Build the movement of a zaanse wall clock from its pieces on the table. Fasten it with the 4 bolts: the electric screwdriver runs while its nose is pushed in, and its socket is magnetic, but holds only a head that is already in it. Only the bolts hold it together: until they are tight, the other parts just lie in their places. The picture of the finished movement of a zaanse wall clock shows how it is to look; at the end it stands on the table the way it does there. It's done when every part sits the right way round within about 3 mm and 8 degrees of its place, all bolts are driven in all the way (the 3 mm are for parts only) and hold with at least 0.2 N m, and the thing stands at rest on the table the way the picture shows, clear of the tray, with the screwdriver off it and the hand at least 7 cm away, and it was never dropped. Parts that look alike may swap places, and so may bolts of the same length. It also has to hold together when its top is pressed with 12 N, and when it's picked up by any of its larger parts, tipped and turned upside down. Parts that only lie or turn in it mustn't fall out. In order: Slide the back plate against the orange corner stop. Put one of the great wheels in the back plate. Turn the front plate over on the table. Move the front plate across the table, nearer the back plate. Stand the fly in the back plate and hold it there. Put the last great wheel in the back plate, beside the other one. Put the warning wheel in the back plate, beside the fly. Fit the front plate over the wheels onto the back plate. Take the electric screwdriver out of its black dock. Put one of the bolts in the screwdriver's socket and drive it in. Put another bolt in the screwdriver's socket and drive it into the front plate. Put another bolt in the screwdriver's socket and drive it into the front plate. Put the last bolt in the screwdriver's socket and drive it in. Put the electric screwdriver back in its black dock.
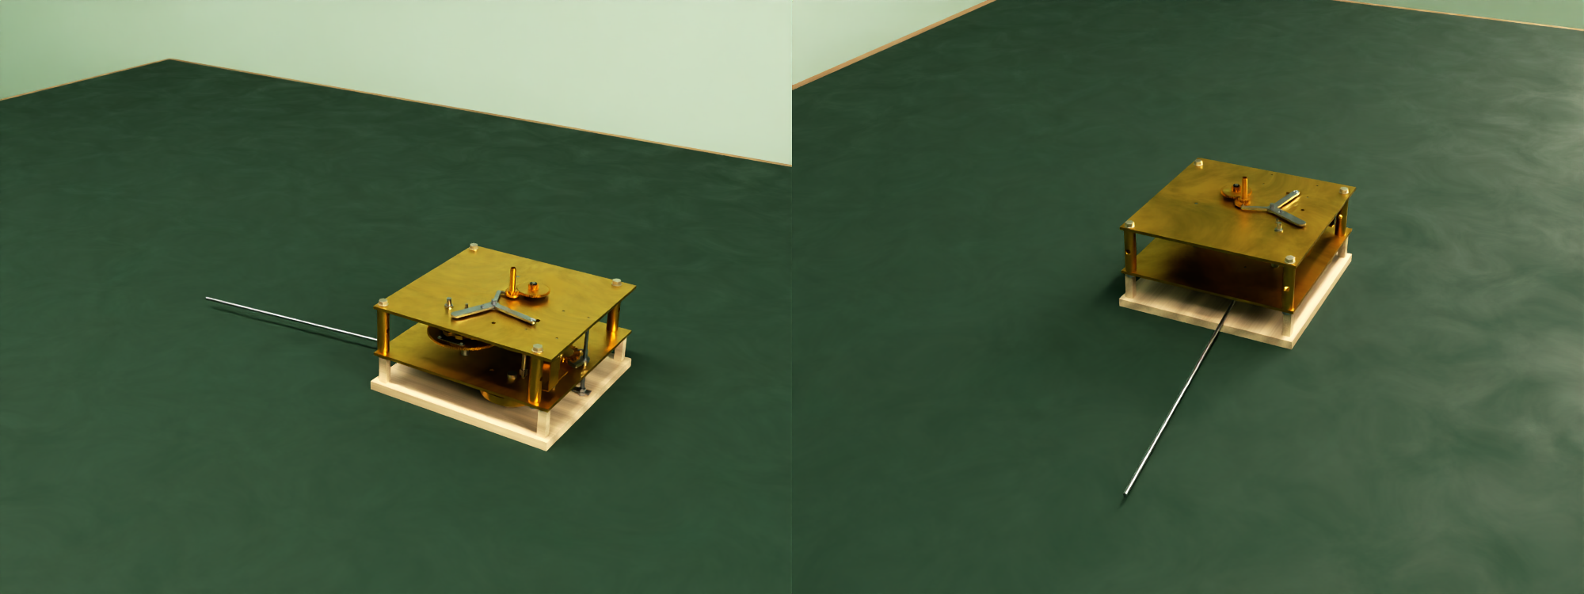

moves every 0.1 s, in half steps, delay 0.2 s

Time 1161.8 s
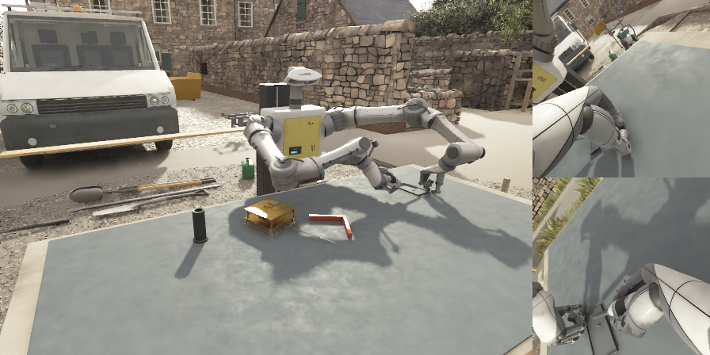C519 R637622573586538533500565424019t515527633i527564635m507562635r488547560e516598544 L678634585499600503540503408000t518462623i519437624m507453580r489456571e674556636

Rt491527491
Rt491527491
Rt491527491 Li499499501
Rt491527491
Rt491527491
Rt491527491
Rt491527491
Rt491527491 Li499498500
Rt491527491
Rt491527491
Rt491527491
Rt491527491
Rt491527491 Li499499501
Rt491527491
Rt491527491
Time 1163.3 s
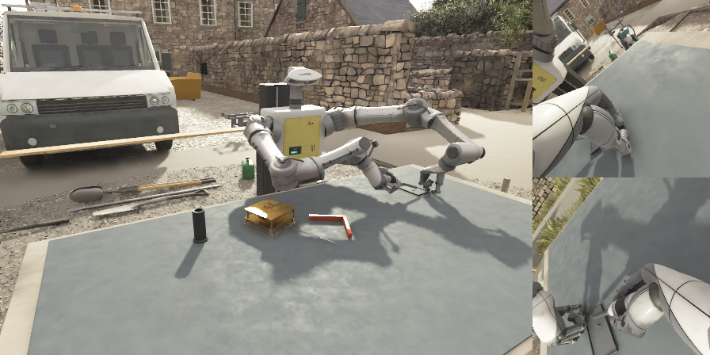C519 R637622573586538533500565424019t515527633i527564635m507562635r488547560e516598544 L678634585499600503540503408001t518462623i519436624m507453580r489456571e674556636

Rt491527491
Rt491527491
Rt491527491
Rt491527491
R497494501t491527491
R497482501t491527491 Li499500500
R496468499t491527491
R488450499501504503500t491527491
R473440494501514506500t491527491
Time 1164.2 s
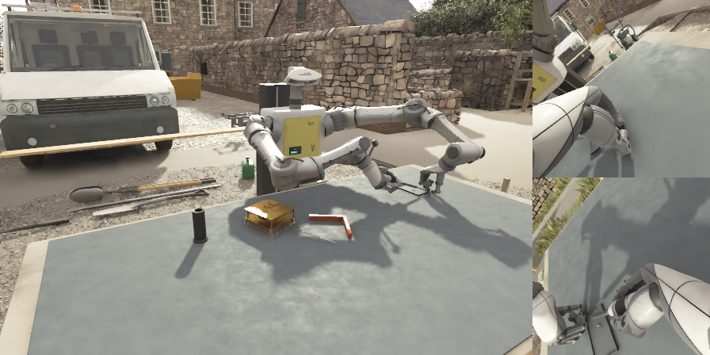C519 R637621573586538533500565424019t515527633i527564635m507562635r488547560e516597543 L678634585499600503540503408001t518462623i519436624m507453580r489456571e674556636

R448448487505530511500t491527491
R428460481506544516500t491527491
R421466478507550519500t491527491
R422468477507552522500t491527491
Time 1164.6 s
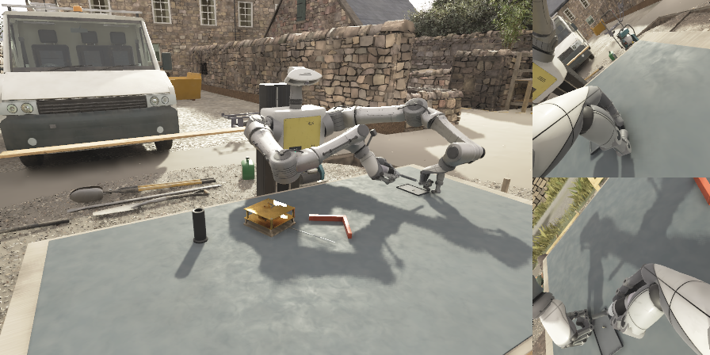C519 R631611571588541524489566426019t515527633i527564635m507562635r488547560e516589542 L678634586499600503540503408001t518462623i519436624m507453580r489456571e674556636

R422470477507552522500t491527491e508438498
R423470475507552522500t491527491e502408497
R422470472507552522500t491527491e494388498 Le496508492
R422472472507552522500t491527491e489388505 L496500502
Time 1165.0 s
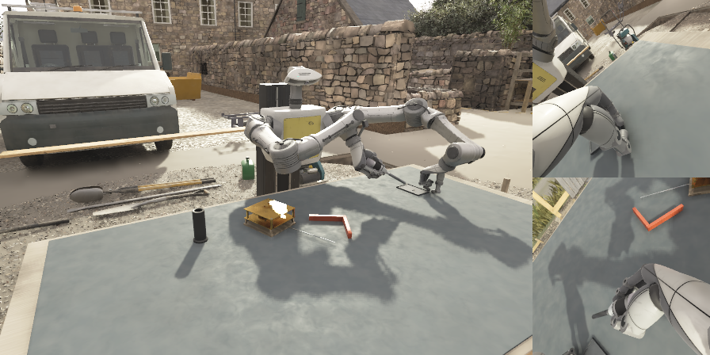C519 R613605564585553495455566440019t515527633i527564636m507562635r488547560e517578541 L678634585499600503540503408001t518462623i519436624m507453580r489456571e674555636

R424470470507552522500t491527491e485390512 Li499499501
R424468470510552521500t491527491e481394514
R421472471512554518500t491527491e473406515
R420476468514554514500t491527491e464416517
